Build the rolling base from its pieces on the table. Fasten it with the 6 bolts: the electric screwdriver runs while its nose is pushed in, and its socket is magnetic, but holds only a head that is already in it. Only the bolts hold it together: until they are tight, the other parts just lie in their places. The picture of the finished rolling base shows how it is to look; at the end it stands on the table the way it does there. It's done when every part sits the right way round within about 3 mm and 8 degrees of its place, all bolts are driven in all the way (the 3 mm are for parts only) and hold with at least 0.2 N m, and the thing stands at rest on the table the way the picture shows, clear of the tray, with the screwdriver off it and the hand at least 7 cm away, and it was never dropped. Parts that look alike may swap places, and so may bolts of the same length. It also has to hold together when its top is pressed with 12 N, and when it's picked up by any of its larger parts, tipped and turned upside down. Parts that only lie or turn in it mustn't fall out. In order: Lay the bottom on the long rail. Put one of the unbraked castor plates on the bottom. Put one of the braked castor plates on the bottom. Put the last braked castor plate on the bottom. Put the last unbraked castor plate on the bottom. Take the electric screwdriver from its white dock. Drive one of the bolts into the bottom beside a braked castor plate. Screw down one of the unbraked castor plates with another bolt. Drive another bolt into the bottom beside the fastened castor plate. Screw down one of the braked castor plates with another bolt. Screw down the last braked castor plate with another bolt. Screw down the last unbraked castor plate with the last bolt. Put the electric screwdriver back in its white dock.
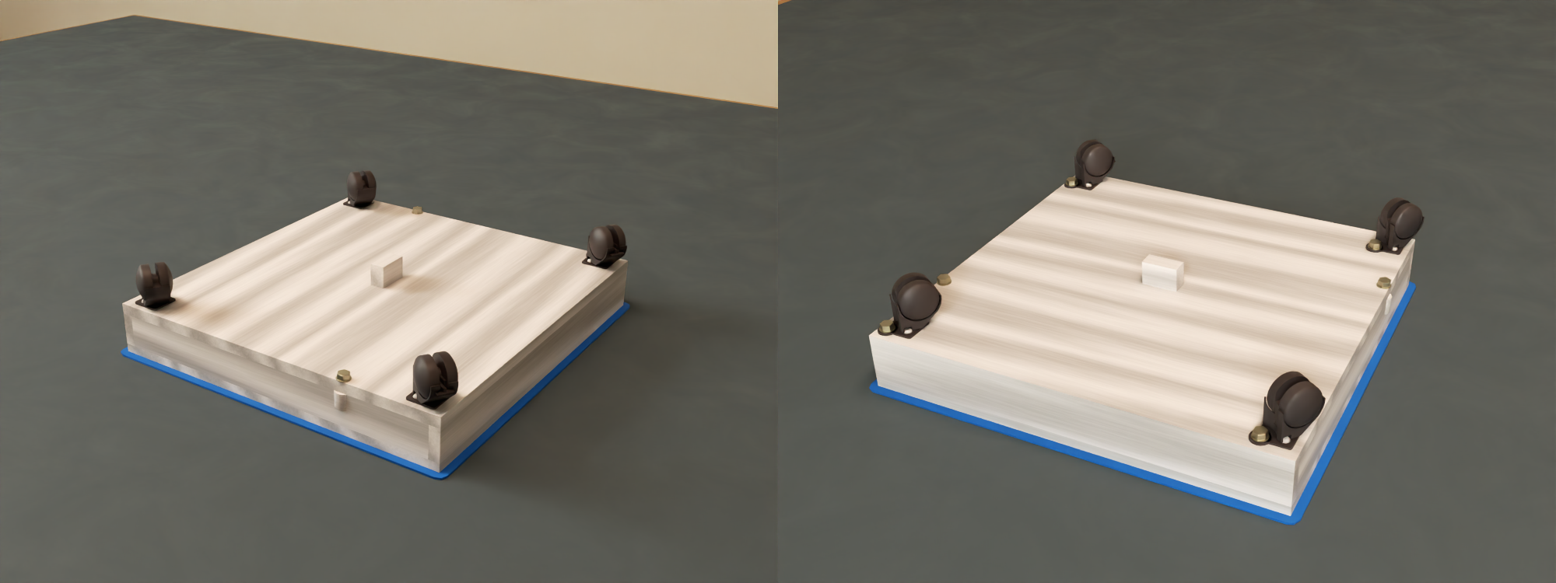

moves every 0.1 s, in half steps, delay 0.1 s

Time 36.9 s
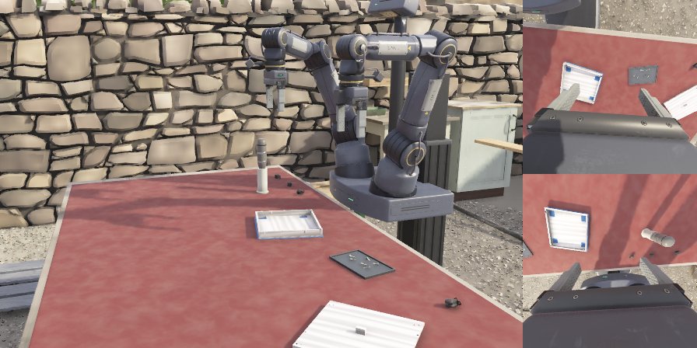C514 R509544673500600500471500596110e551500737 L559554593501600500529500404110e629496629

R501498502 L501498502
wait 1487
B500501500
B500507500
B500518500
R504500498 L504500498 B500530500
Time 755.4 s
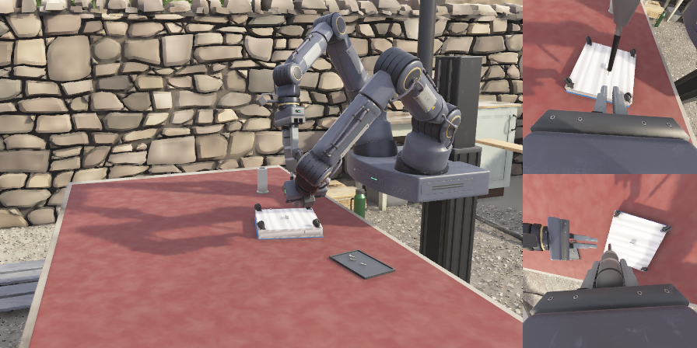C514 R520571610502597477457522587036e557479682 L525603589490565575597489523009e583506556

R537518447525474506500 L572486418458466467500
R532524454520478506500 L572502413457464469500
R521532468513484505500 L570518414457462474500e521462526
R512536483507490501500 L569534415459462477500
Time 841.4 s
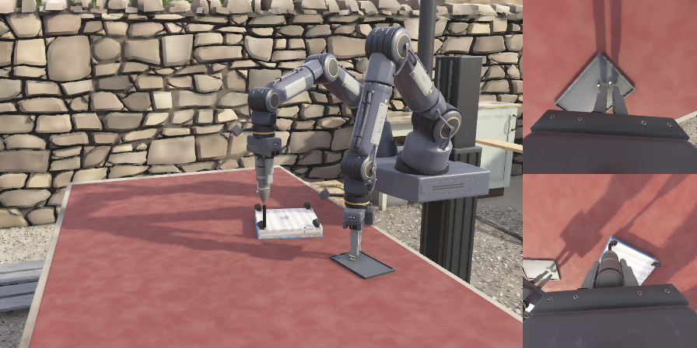C514 R499588595500600499444501583036e546511656 L558628554499600500539500592009e579494571

R505498502
R506498504
hold
R503498505
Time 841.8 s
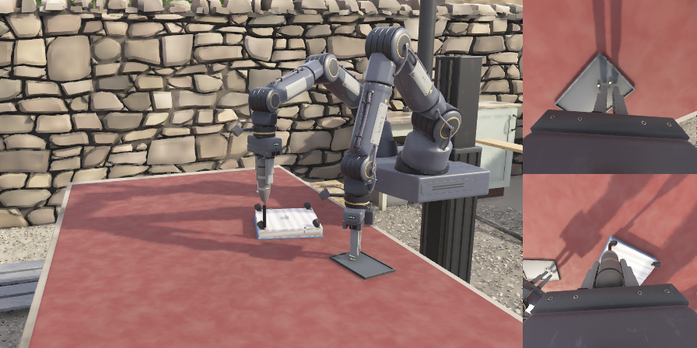C514 R499588595499600499444500583036e547510655 L558628554499600500539500592009e579494571

R498498505
R495498504
R496498502
R499498498
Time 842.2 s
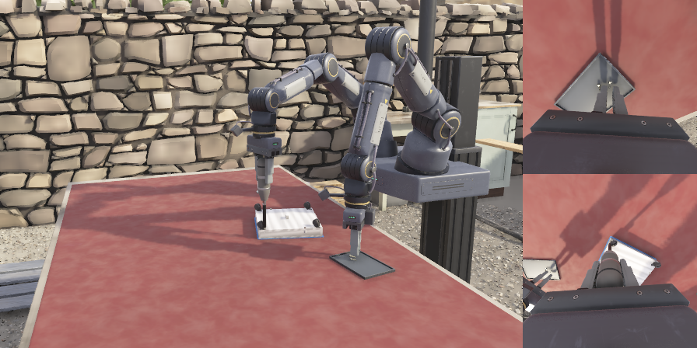C514 R499588595500600499444501583036e546511656 L558628554499600500539500592009e579494571

R502498499
R504498503
hold
hold
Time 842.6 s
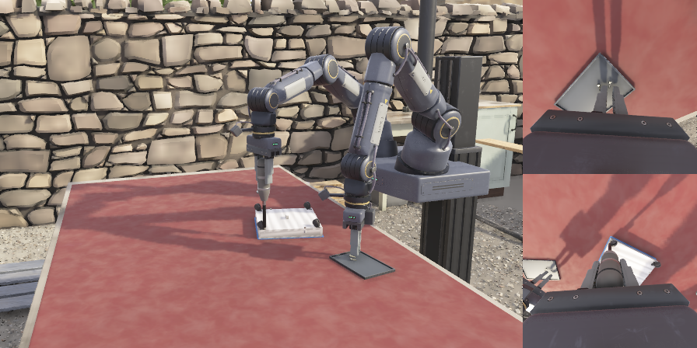C514 R499588595500600499444500583036e546511655 L558628554499600500539500592009e579494571

hold
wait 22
R504500503
R504504503
hold
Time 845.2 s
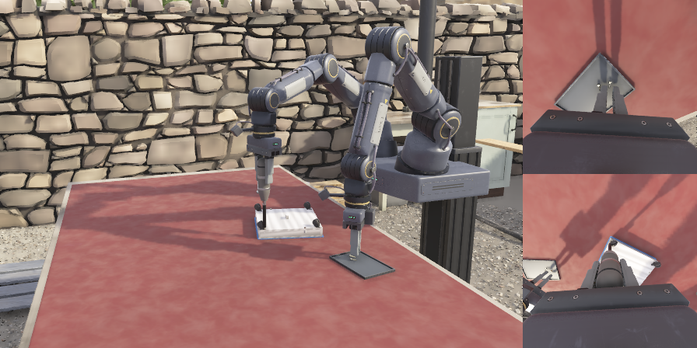C514 R499588595499600499444501583036e546511656 L558627554499600500539500592009e579494571

R501506502
hold
R501506502
hold
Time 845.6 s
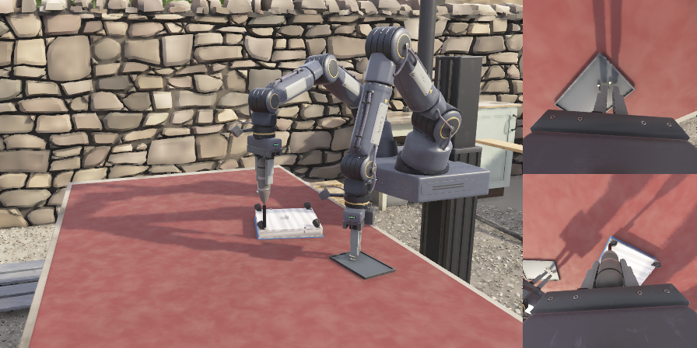C514 R499588595499600499444500583036e546511655 L558628554499600500539500592009e579494571

hold
hold
hold
hold
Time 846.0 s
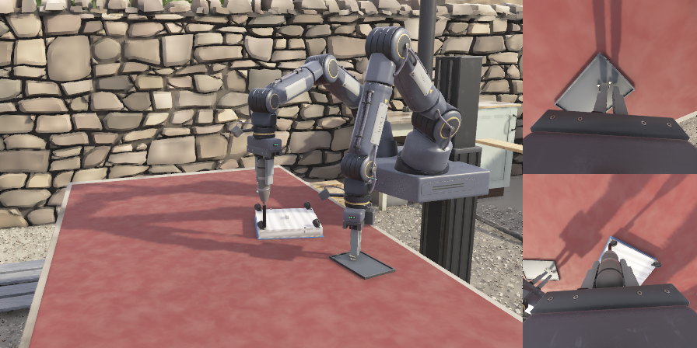C514 R499588595499600499444500583036e546511655 L558628554499600500539500592009e579494571

R502506504
hold
hold
R501506502
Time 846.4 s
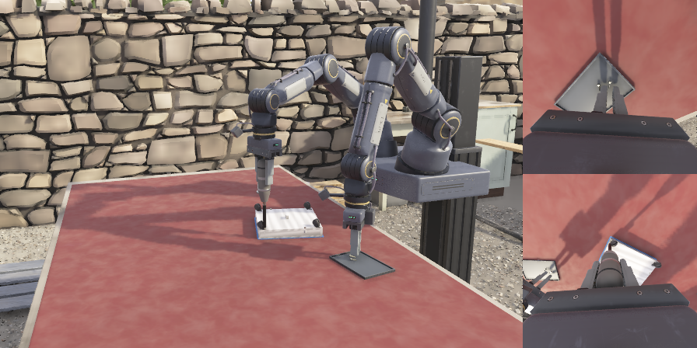C514 R499589595499600499444500583036e546511655 L558628554499600500539500592009e579494571

hold
R502508504
hold
hold
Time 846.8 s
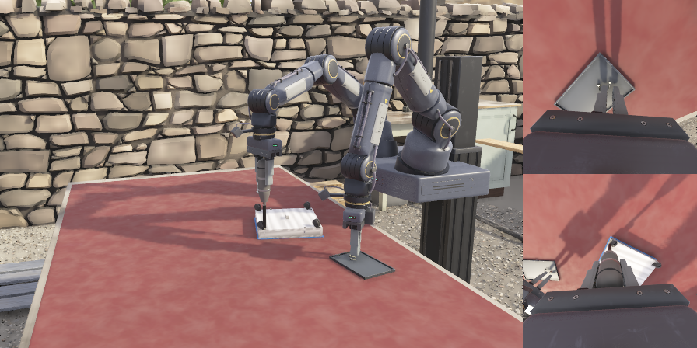C514 R499589595499600499444500583036e546511655 L558628554499600500539500592009e579494571

hold
R501506502
hold
R501508502
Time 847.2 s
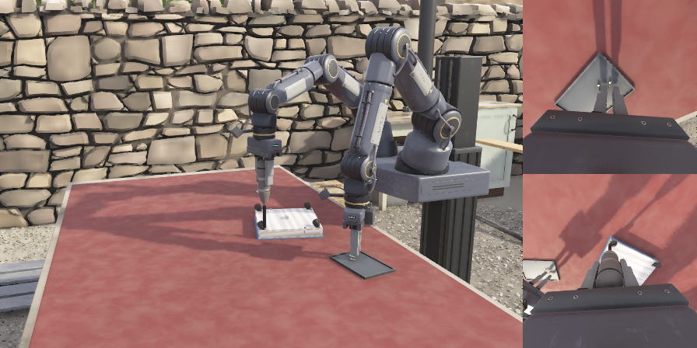C514 R499589595499600499444500583036e546511655 L558628554499600500539500592009e579494571

hold
hold
hold
hold
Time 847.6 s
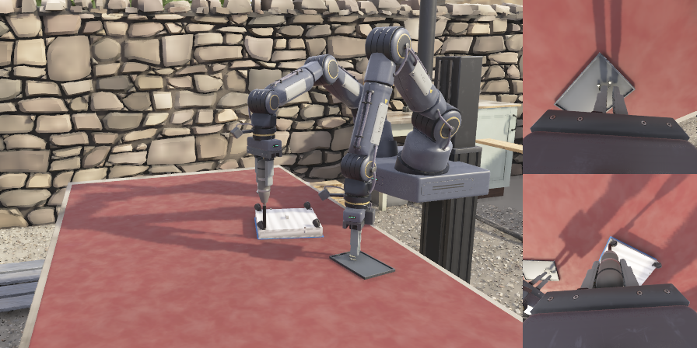C514 R499589595500600499444500583036e546512655 L558627554499600500539500592009e579494571

hold
hold
R502508504
hold
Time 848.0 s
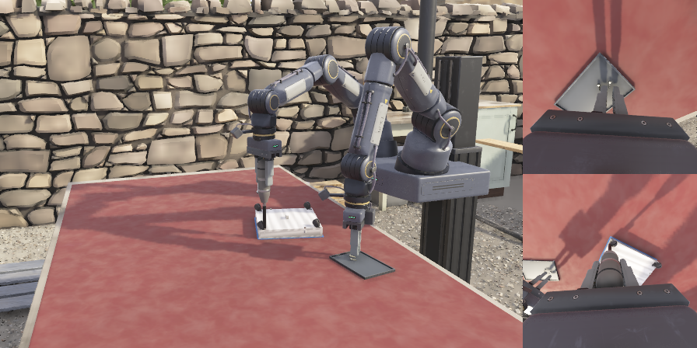C514 R499589595500600499444500583036e546512655 L558627554499600500539500592009e579494571

hold
hold
hold
hold
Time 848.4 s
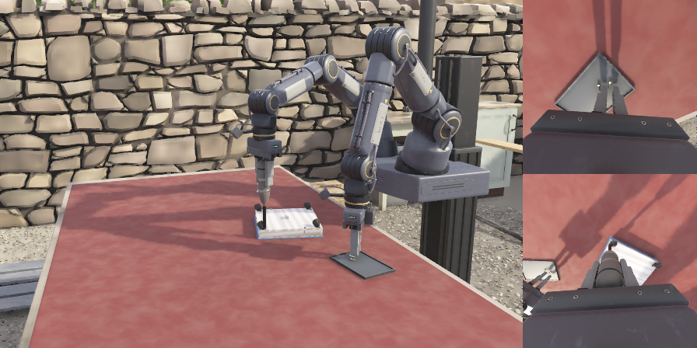C514 R499589595499600499444501583036e546511655 L558627554499600500539500592009e579494571

hold
hold
R501508502
hold
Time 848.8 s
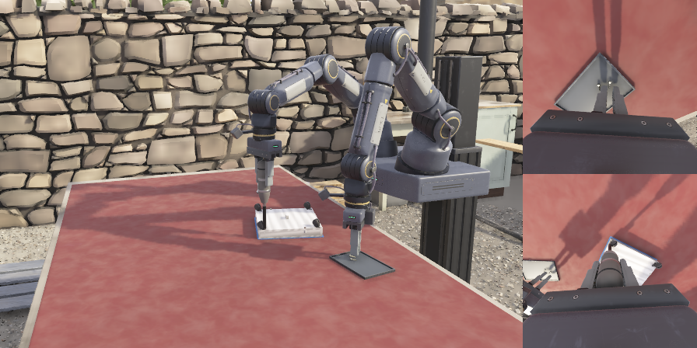C514 R499589595499600499444501583036e546511655 L558627554499600500539500592009e579494571

hold
hold
hold
hold
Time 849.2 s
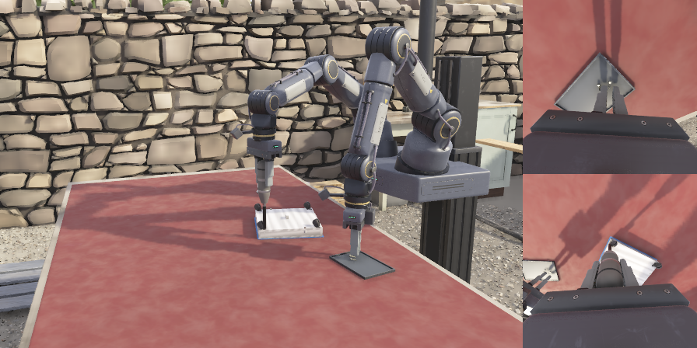C514 R499590595500600499444500583036e546512655 L558627554499600500539500592009e579494571

hold
hold
R502508504
hold
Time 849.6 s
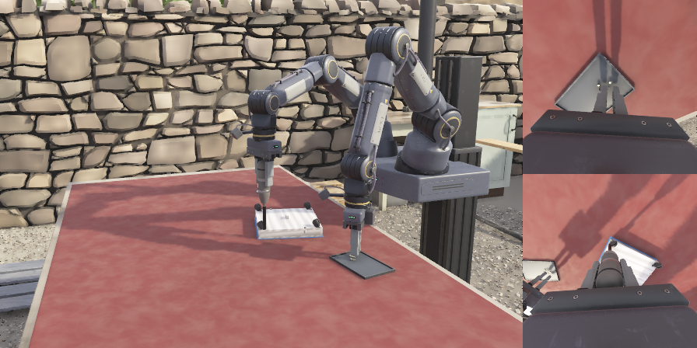C514 R499590595500600499444500583036e546512655 L558627554499600500539500592009e579494571

hold
hold
hold
hold
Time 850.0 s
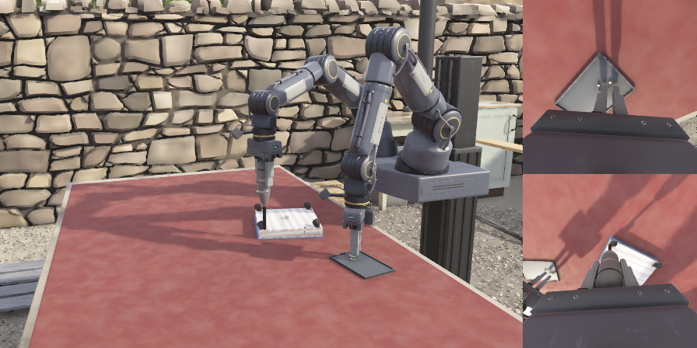C514 R499590595499600499444501583036e546512655 L558627554499600500539500592009e579494571

hold
hold
R501508502
hold
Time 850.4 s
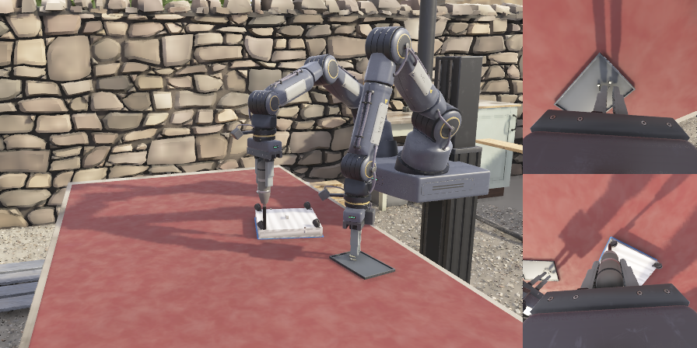C514 R499590595499600499443501582036e546512655 L558627554499600500539500592009e579494571

hold
hold
hold
hold
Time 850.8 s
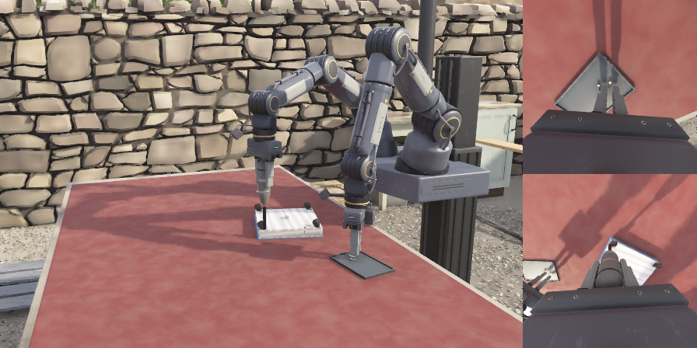C514 R499590595500600499444500583036e546512655 L558627554499600500539500592009e579494571

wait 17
L501498502500500500503
L501502502500500500503
L500510500500500500503
L500514500500500500503
L501512502500500500496
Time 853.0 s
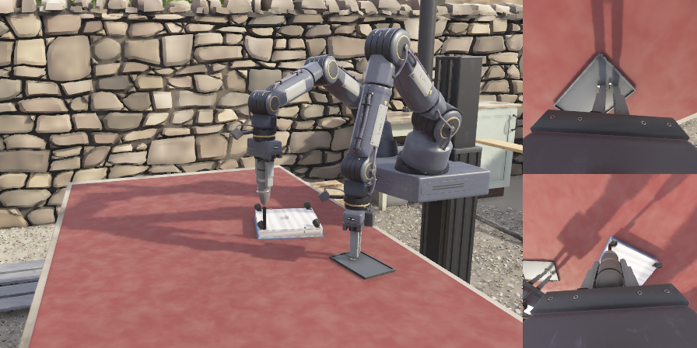C514 R499590595499600499444500583036e546512655 L558629554499600501539500592012e578495570

L501506502
L501502502
hold
L502500504500500500493
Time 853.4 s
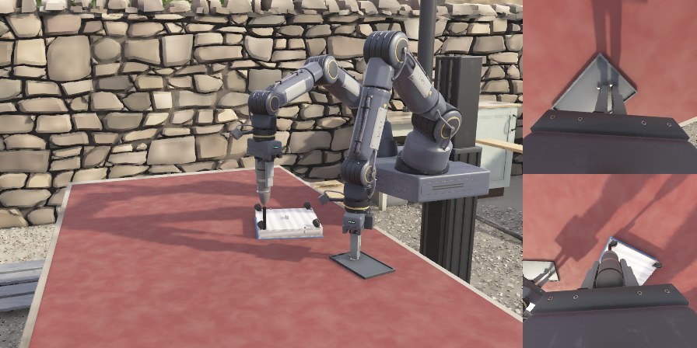C514 R499590595499600499444500583036e546512655 L558630554499600501539500592007e577497569

hold
hold
hold
hold
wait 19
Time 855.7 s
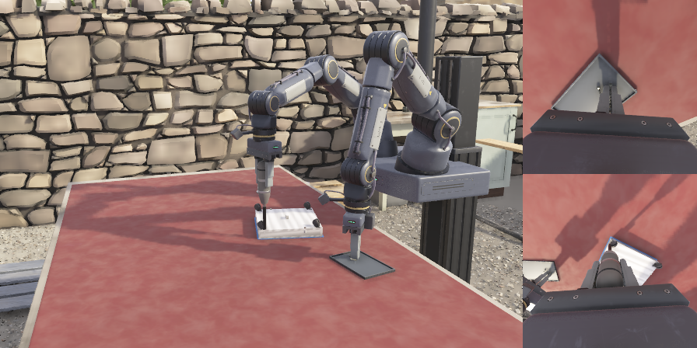C514 R499590595499600499444500583036e546512655 L558630554499600501539500592002e577497570

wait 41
L501498502
L500484504
L496466506499498503500
L481460526498490510500
L465468552498482519500
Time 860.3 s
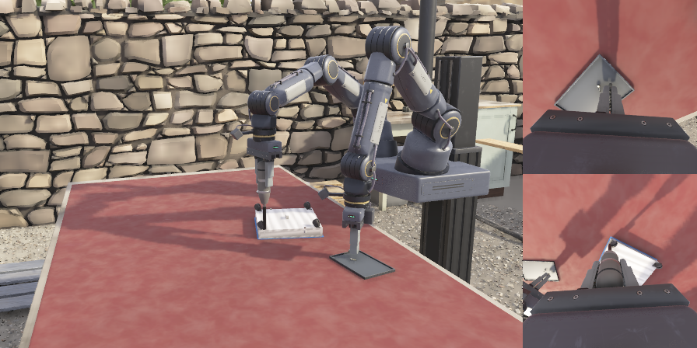C514 R499590595500600499444500583036e546512655 L557626555498600500537501593002e579494571

L453474570498478525500
L447476575500478529500
L443478577501476530500
L446478574503476530500
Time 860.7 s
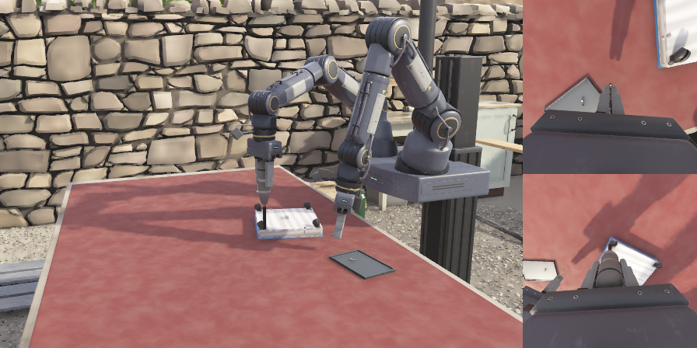C514 R499590595500600499444500583036e546512655 L547621570479598498521507598002e580488577

L447476575504478531500
L448476577505478531500e491500513
L450476578507478530500
L449476579508478532500
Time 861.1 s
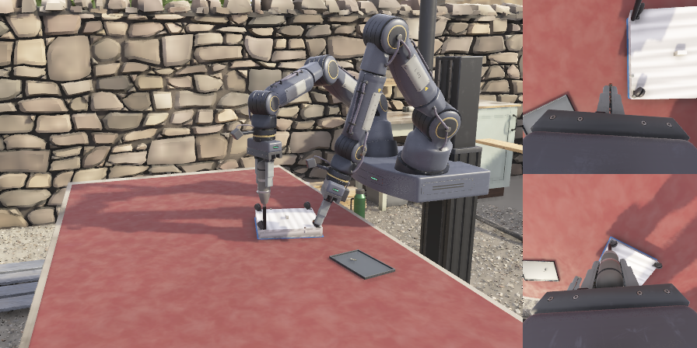C514 R499590595499600499444500583036e546512655 L535616586459591495502506600002e579487581

L452484571507480530500
L456496562507484525500
L472518544506490517500
L490540520502496508500
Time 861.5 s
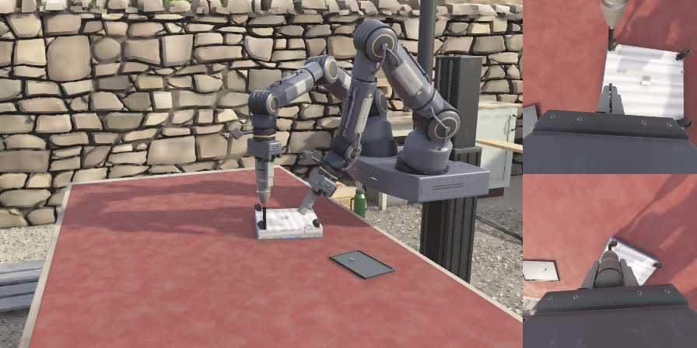C514 R499590595500600499444500583036e546512655 L525614600442581493488500599002e573491583

L499542507e464546495
L501528502
L503518501500500500500
L503512501
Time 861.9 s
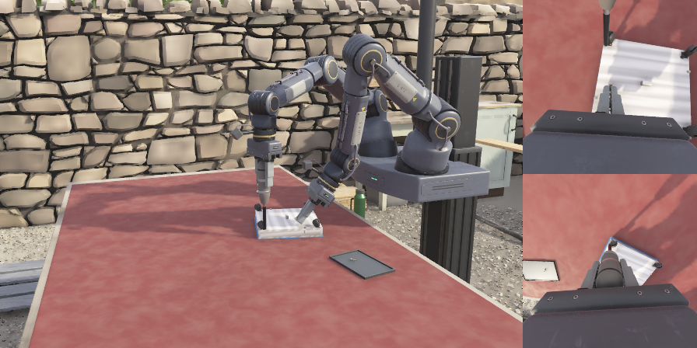C514 R499590595500600499444500583036e546512655 L524622601441580492487500599002e566500582

L501508502
hold
hold
hold
hold
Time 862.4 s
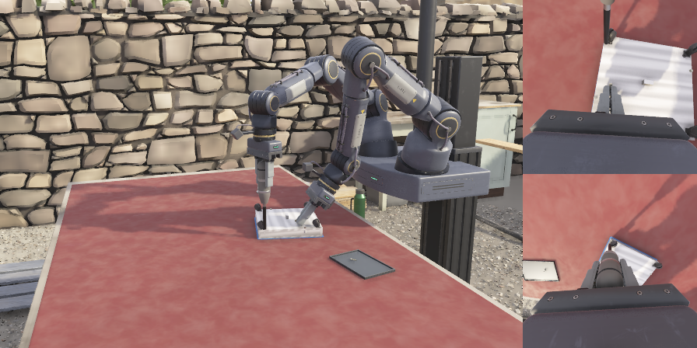C514 R499590595499600499444500583036e546512655 L524623601440580492487500599002e565501581

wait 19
R502504504
R502494504
R501482502
R501470502
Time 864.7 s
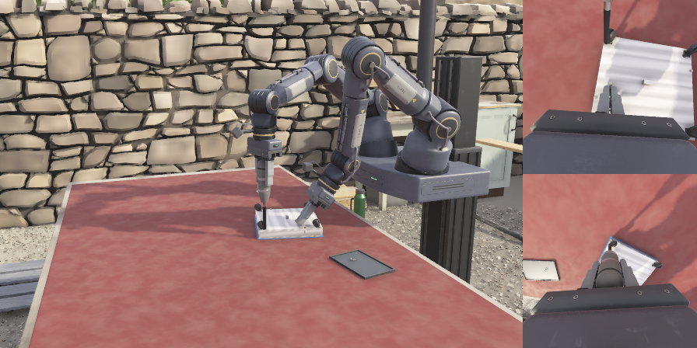C514 R499589595499600499444501583036e546511655 L524623601441580492487500599002e565501581

R501456502
R502456504
R502464504
hold
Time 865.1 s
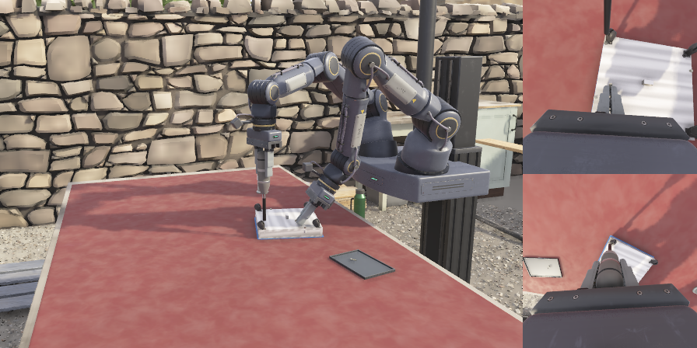C514 R499582595499600499444500583036e547509656 L524623601441580492487500599002e565501581

R503492501
hold
hold
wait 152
R502496504499498498500 L503498501
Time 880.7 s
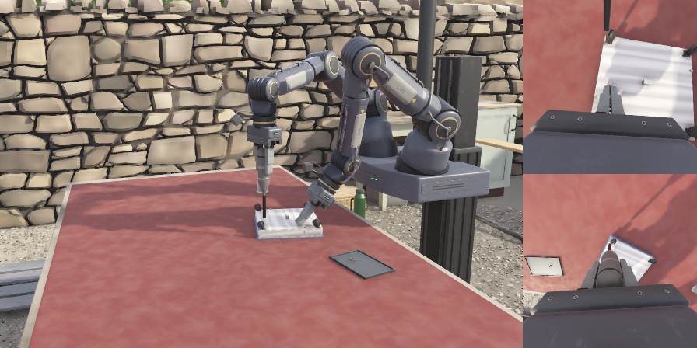C514 R499581595499600499444500583036e547509656 L524623601440580492487500599002e565501581

R505496506496492491500 L503480501500502500500
R509494509492484482500 L507458501500506500500
R512488516487478477500 L520444500500518500500
R516484521485478476500 L531442496501530502500
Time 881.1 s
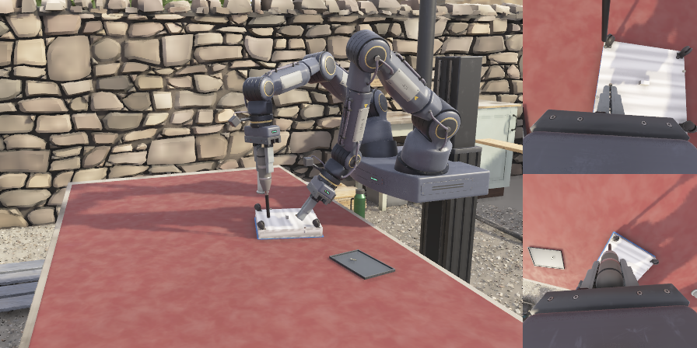C514 R500580596509599495437509577036e545509658 L525617601440580495490499600002e568497581

R517478527485478478500 L538448496502536504500
R519474531485476478500 L542460496500538504500
R518472534483478477500 L543480498501538506500e563498442
R519474535483480477500 L540496497502538508500
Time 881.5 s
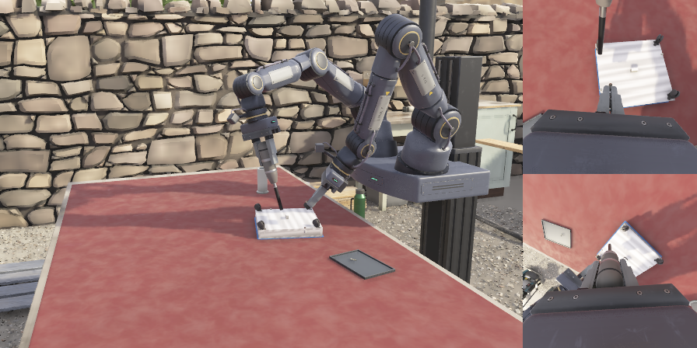C514 R503576601527596488428528564036e539507666 L533607600439579510516500599002e585489571

R519472535481478478500 L538504496502534508500
R519470531481478478500 L531506496501528506500
R518474529479480479500 L518504500500516504500
R516480526477480480500
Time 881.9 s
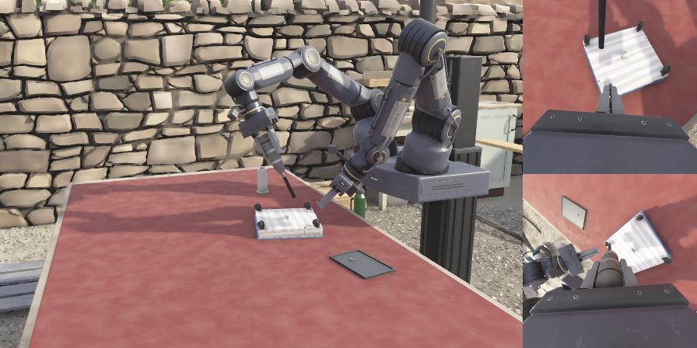C514 R507571608545587480426548547036e534505675 L540608599439575525538500592002e596492559

R516490519478482481500
R518502509481484482500 L502498504
R526518499488488488500
R532528492493494494500
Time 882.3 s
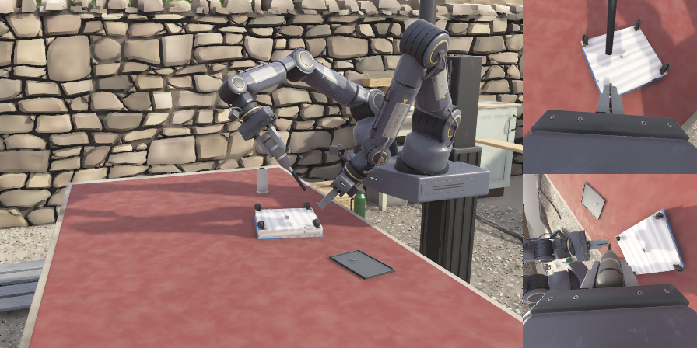C514 R510570610558577475428564529036e530508681 L540608599439575525539500592002e597493558

R531530490
R523526493
R513512499
R505502502
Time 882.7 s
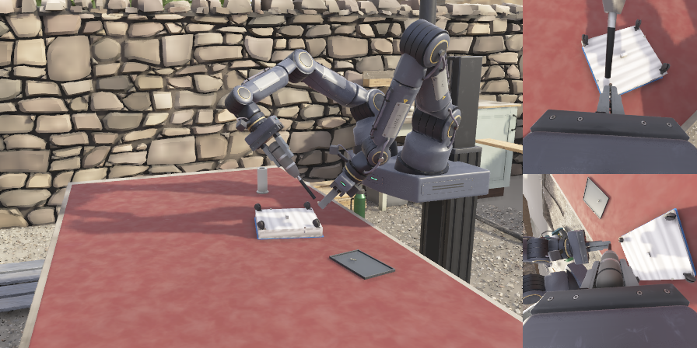C514 R516577608560576474429565527036e529509681 L540608599439575525539500592002e597493558

hold
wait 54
R504498505
R507502506
R510504507
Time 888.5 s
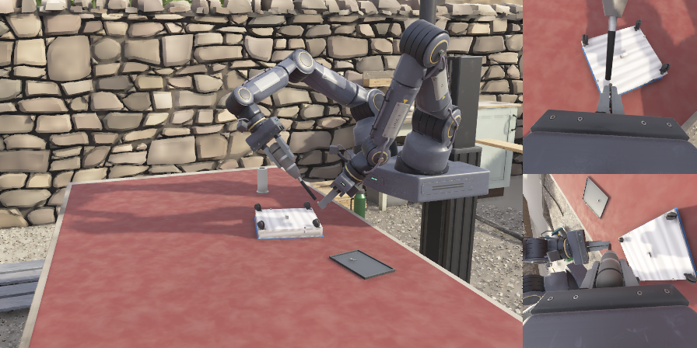C514 R516577608560576474429565527036e529508681 L540608599439575525539500592002e597493558

R509504505
R508502503
R505500502
R504500503
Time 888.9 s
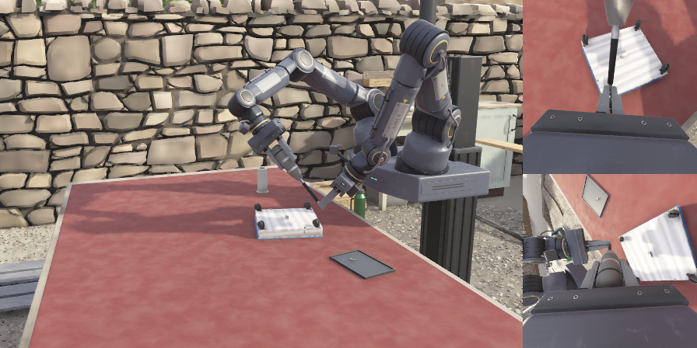C514 R518579609560576474429565527036e529508682 L540608599439575525539500592002e597493558

R504500503 L501496502
R505500506
hold
R499500503
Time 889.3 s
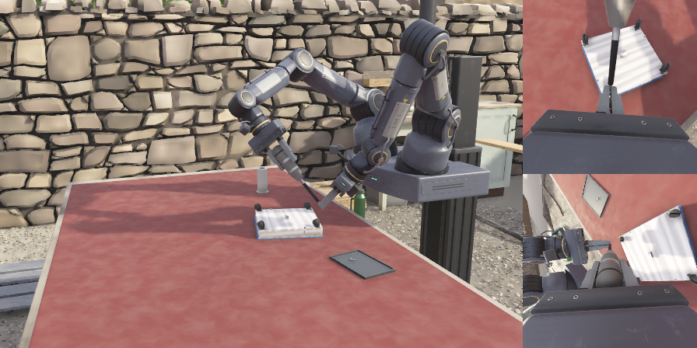C514 R518579609560576474429565527036e529507682 L540609599439575525539500592002e597493558

R496500497
R502498495
R510494498
R509496505
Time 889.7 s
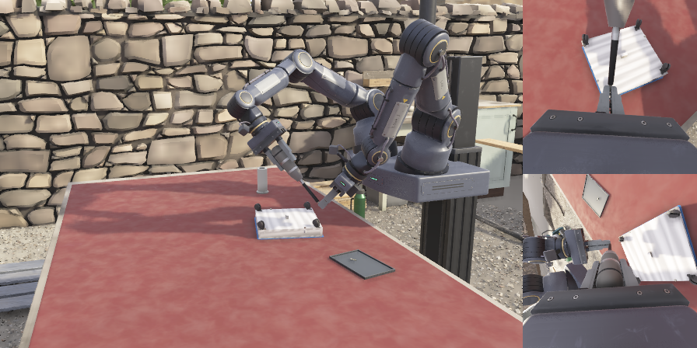C514 R518579609560576475429565527036e529508681 L540608599439575525539501592002e597493558

R504500509
R498504505 L499498503
R495502498
R503496496
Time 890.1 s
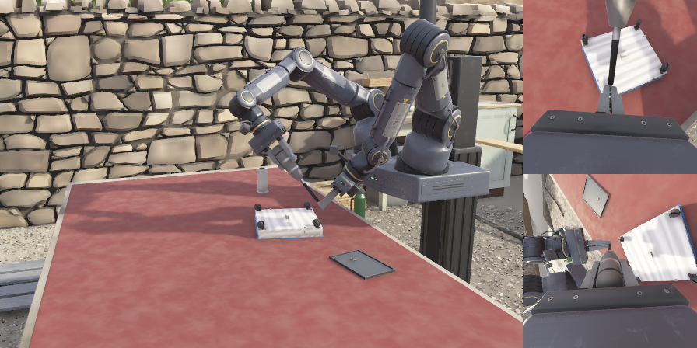C514 R518579609560576473429565527036e529508682 L540609599439575525539500592002e597493558

R510492498503502501500
R507494501509514496500
R503500505517524490500
R500500504521530488500
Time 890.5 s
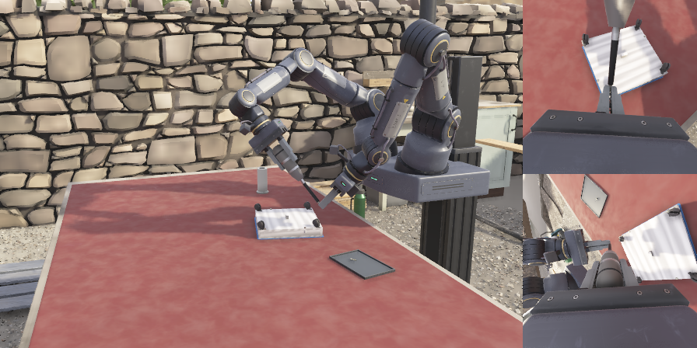C514 R518579608559576475430564532036e530507681 L541608599439575525539501592002e597493558

R502500504524530489500
R504498503524530489500
R504498503522528490500
R502498504522528490500
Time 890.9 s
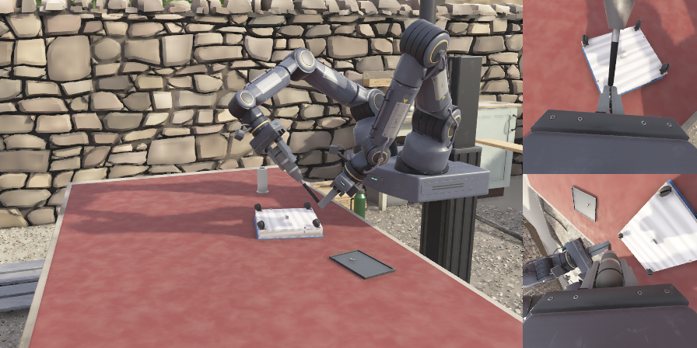C514 R518579609560576474446562557036e531507680 L540608599439575525539501592002e597493558

R502498504520526491500
R501498502513516494500
hold
hold
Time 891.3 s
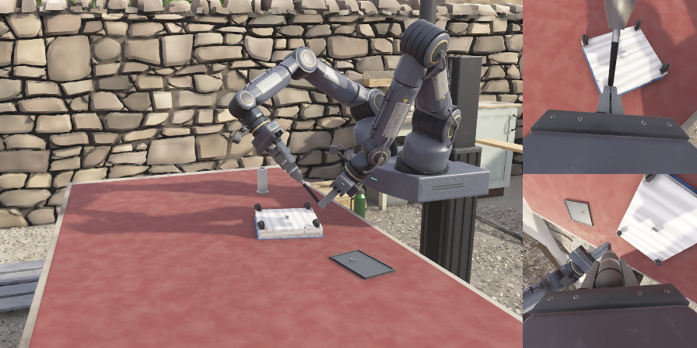C514 R518579609560576474461556573036e531506679 L540608599439575525539500592001e597493558

hold
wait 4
R502496504501500502500
hold
hold
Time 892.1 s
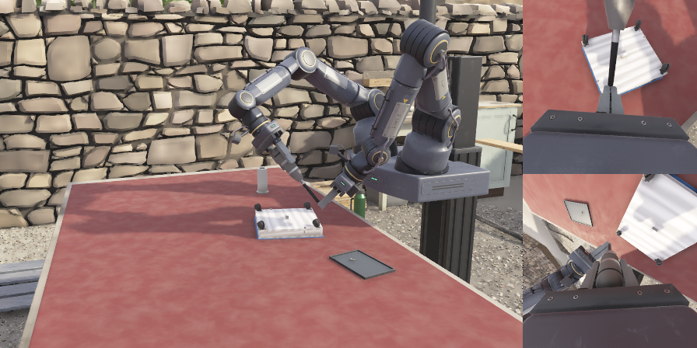C514 R518579609560576474461556573036e532506679 L540608599439575525539500592001e597493558

hold
hold
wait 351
L501500502500500500514
L501500502500500500508
